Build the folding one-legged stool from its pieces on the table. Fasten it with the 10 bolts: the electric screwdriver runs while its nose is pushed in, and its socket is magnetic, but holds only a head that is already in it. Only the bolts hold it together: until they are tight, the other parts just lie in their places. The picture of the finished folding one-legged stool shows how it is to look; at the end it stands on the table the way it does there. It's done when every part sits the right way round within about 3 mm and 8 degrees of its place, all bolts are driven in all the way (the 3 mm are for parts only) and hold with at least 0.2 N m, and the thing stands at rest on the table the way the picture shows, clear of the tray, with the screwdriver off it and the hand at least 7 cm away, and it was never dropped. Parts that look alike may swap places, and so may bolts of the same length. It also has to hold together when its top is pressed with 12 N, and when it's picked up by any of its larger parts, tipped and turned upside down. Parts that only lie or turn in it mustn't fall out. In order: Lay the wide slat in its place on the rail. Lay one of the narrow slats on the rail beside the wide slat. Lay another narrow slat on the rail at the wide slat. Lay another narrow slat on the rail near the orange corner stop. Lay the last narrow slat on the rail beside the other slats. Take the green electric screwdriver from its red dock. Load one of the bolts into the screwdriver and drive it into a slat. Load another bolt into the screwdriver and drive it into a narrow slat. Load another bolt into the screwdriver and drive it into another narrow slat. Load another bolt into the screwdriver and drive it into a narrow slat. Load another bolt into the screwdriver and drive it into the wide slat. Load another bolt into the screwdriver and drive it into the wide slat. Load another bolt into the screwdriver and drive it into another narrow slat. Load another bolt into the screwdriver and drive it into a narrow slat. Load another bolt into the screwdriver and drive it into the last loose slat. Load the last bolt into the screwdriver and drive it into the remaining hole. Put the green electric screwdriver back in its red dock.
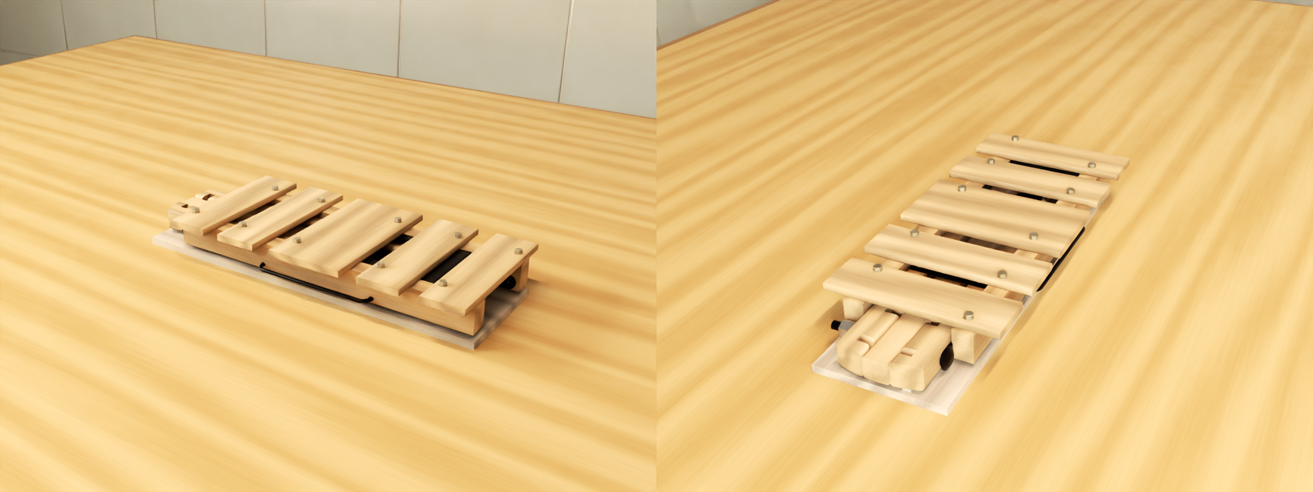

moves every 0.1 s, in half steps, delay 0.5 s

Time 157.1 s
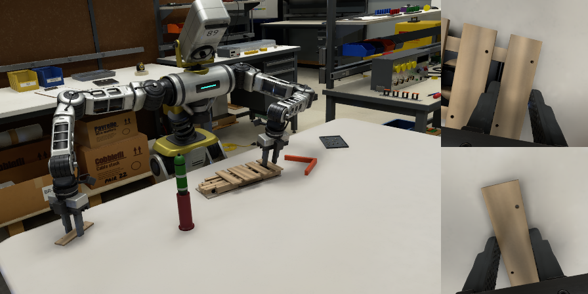C520 R382658519499600499591500459034e372574585 L539648610487596523587500549034e580598662

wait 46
L500506500500500500514
L500506500500500500506
L500506500
hold
R502492500 L500494500
R505472503500498500500 L500482502e502484500
R518460511500494500500e487490518 L503468504
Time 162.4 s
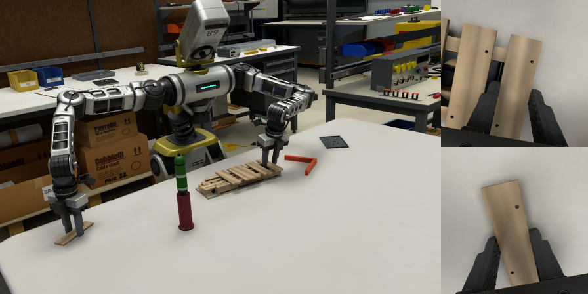C520 R382658519499600499591500459034e372574585 L539649610487596523587500549048e580599662

R548464528500488500500 L508460509500498498500
R574476542500482500500 L520460523498496498500e521472525
R584484551500478500500 L542466545497492496500e538460556
R588488552502478500500 L562478566495488495500
